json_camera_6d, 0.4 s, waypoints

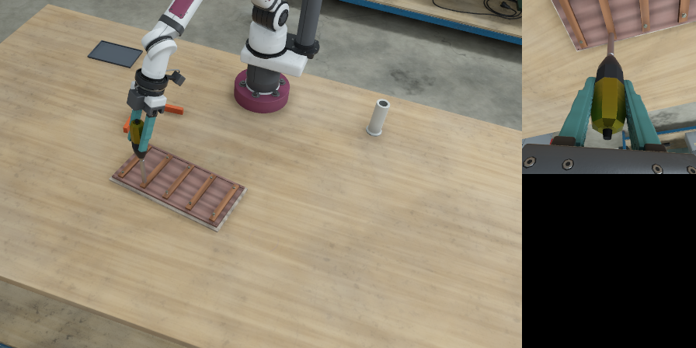R -284 -76 1166, -32 77 55, 67 59 -44, 33. Camera 1781, 9 -66 -75
{"arm": {"position": [-0.284, -0.076, 1.166], "rotation": [0.672, -0.231, 0.704, 0.670, 0.595, -0.444], "gripper": 0.033}}

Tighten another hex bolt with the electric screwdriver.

{"arm": {"position": [-0.284, -0.074, 1.168], "rotation": [0.672, -0.233, 0.703, 0.669, 0.598, -0.441], "gripper": 0.023}}
